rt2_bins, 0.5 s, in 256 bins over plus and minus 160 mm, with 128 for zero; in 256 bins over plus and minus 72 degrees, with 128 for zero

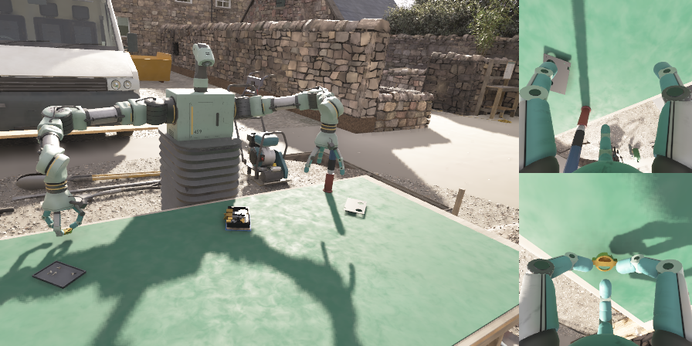R 363 -609 24, 0 0 -100, 30 -96 0, 33, tips 0 -28 133, 21 13 132, -18 10 130. L 540 328 200, -1 0 -100, 0 -100 0, 142, tips 0 82 147, 71 -41 147, -71 -41 147. Base. Camera 1531 -582 650, -80 49 -35, 50 86 7

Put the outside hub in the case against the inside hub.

0 146 191 159 130 128 90 223 128 128 128 128 128 128 128 128 128 128 128 128 128 128 128 0 128 128 128 128 128 128 128 128 128 128 128 128
